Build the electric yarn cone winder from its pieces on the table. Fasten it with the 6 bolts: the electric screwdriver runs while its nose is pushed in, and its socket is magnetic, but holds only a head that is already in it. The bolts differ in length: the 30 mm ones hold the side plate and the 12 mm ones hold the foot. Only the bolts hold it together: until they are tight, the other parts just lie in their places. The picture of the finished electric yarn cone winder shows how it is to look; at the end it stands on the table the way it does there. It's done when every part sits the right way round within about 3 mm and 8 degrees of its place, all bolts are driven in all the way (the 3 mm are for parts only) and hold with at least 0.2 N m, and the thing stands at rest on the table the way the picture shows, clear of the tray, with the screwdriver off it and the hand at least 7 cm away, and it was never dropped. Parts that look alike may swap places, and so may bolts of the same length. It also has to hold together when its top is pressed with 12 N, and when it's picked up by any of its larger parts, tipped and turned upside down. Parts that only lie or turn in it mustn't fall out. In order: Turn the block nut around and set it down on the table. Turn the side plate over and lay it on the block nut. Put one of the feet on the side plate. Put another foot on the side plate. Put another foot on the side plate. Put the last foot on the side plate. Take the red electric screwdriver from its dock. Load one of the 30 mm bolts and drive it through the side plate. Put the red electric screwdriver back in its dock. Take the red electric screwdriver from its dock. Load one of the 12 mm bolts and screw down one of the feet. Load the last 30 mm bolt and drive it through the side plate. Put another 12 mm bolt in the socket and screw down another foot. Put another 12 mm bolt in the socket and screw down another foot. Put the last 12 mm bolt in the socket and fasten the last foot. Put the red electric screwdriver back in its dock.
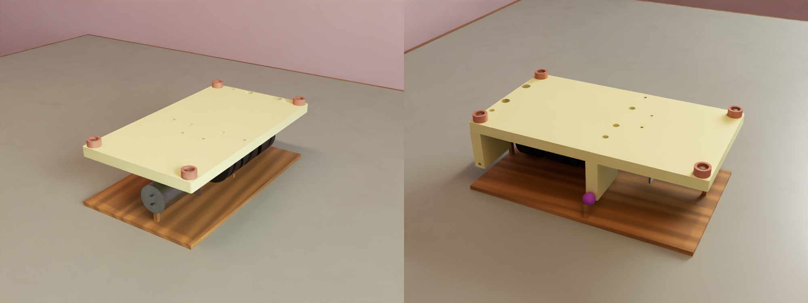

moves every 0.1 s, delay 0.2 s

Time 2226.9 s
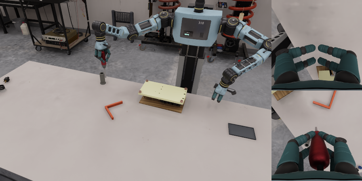C536 R445658555504600492429497430005t520489629i519511629m481506627r481493628e492632612 L636720522482598509454500411004t519510609i519490609m481490609r481510609e710634546

hold
hold
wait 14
R500499508
R497502518
R492505533e493505528
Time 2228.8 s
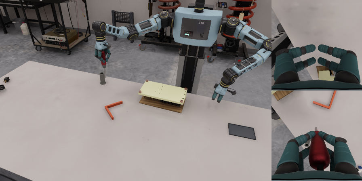C536 R445658554504600492429497430005t520489629i519511629m481506627r481493628e492632612 L636720522482598509454500411004t519510609i519490609m481490609r481510609e710634546

R486507546e489501543
R483508556e488496552
R481508562501500500500
R481507564
R483506563
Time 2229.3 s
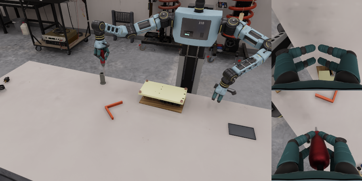C536 R440662569503600492429497430005t520489629i519511629m481506627r481493628e488633629 L636720522482598509454500411004t519510609i519490609m481490609r481510609e710634546

R485508557
R488511550
R492513537
R496513522501500501500
R499510510
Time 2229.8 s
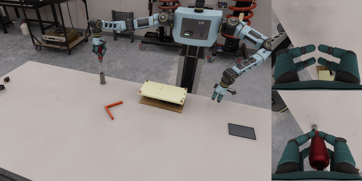C536 R433666592504600493429498430005t520489629i519511629m481506627r481493628e488629647 L636720522482598509454500411004t519510609i519490609m481490609r481510609e710634546

hold
R502502502
hold
hold
hold
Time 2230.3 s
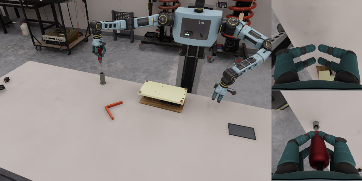C536 R432670595503600494429498430005t520489629i519511629m481506627r481493628e488629649 L636720521482598509454500411004t519510609i519490609m481490609r481510609e710634546

hold
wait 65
R502500501
R502505501
R502513501499500501500
R502523502
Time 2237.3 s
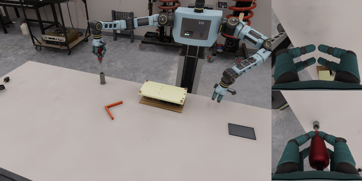C536 R432671596503600494429498430005t520489629i519511629m481506627r481493628e488629649 L636720522482598509454500411004t519510609i519490609m481490609r481510609e710634546

R502531502
R502536502
R502536501
R502533501
R501529501
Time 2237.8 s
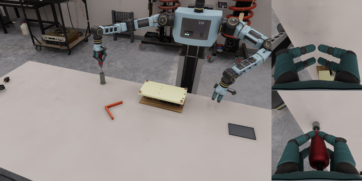C536 R432683596503600493429497430005t520489629i519511629m481506627r481493628e489634649 L636720522482598509454500411004t519510609i519490609m481490609r481510609e710634546

R501525501
R501519500
R502514500
R501508500
R501503501
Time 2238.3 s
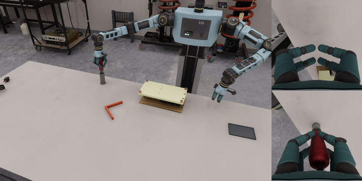C536 R432694596503600493429497430005t520489629i519511629m481506627r481493628e490639648 L636720522482598509454500411004t519510609i519490609m481490609r481510609e710634546

hold
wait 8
R502499501
R502500500
R502502500
R502503500
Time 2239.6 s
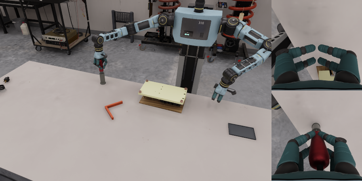C536 R432695596502600493429497430005t520489629i519511629m481506627r481493628e491639648 L636720522482598509454500411004t519510609i519490609m481490609r481510609e710634546

R502504500
R502504500
R502498501
hold
hold
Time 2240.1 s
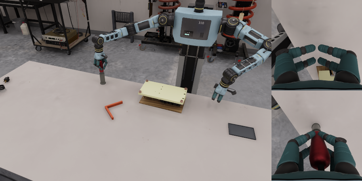C536 R432697596502600493429496430005t520489629i519511629m481506627r481493628e491640647 L636720522482598509454500411004t519510609i519490609m481490609r481510609e710634546

hold
hold
hold
hold
hold
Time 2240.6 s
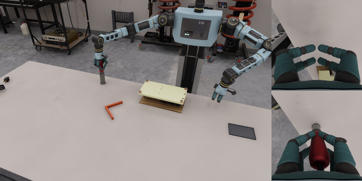C536 R432697596502600493429497430005t520489629i519511629m481506627r481493628e491640648 L636720522482598509454500411004t519510609i519490609m481490609r481510609e710634546

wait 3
R501499500t499507497i500487493m500492496r500508495
Rt499498500i500498498m500503500r500498500
Rt499489502i500510501m500515503r500486503
Rt499486502i500514502m500519504r500482503
Rt499486502i500516502m500521504r500481503
Rt499493501i500513502m500520504r500489502
Ri500510500m500515502r500496500
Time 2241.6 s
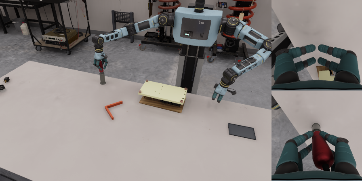C536 R432697596502600493429497430023t519479631i519518630m481514628r481481630e491640648 L636720522482598509454500411004t519510609i519490609m481490609r481510609e710634546

Ri500502500m500503500
Rt500494500i500505500m500504500r500494500
Ri500503500
hold
hold
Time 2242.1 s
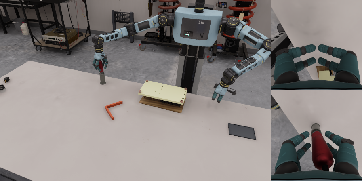C536 R432697595502600493429497430042t518472631i519530631m481530631r481473631e491640647 L636720522482598509454500411004t519510609i519490609m481490609r481510609e710634546

hold
Rr500499500
R501495501t500497500i500503500m500503500r500497500
R502488502
R501476502t500495500i500505500m500505500r500495500
R501463502m500503500
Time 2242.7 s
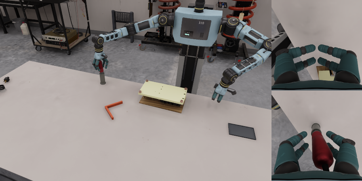C536 R432696595502600493429496430051t518466631i519533631m481534631r481467631e491639648 L636720522482598509454500411004t519510609i519490609m481490609r481510609e710634546

R500451502
R502442501
R503442501
R504451501
R504466501
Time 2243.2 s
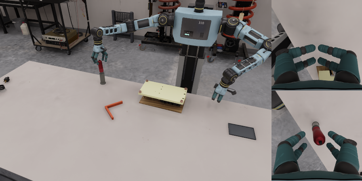C536 R431677596502600493429496430057t518463631i519537631m481536631r481464631e489632649 L636720522482598509454500411004t519510609i519490609m481490609r481510609e710634546

hold
R502491501
hold
hold
hold
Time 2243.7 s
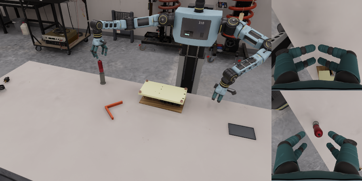C536 R432669596502600493429497430057t518463631i519537631m481536631r481464631e488629649 L636720522482598509454500411004t519510609i519490609m481490609r481510609e710634546

hold
hold
hold
hold
hold
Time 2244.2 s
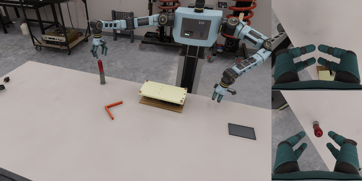C536 R432669596502600493429497430057t518463631i519537631m481536631r481464631e488629649 L636720522482598509454500411004t519510609i519490609m481490609r481510609e710634546

hold
hold
hold
hold
hold
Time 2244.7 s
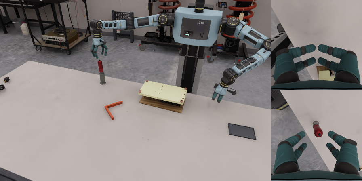C536 R432669596502600493429497430057t518463631i519537631m481536631r481464631e488629649 L636720522482598509454500411004t519510609i519490609m481490609r481510609e710634546

done
